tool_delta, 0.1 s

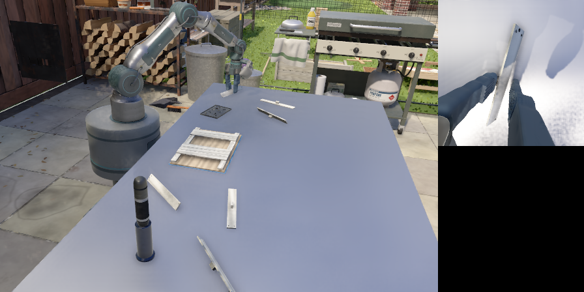R 111 650 1968, 0 100 -1, 80 0 -60, 28. Base. Camera 668, 2 45 89, 100 -4 0

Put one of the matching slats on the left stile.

R500500501500501500493
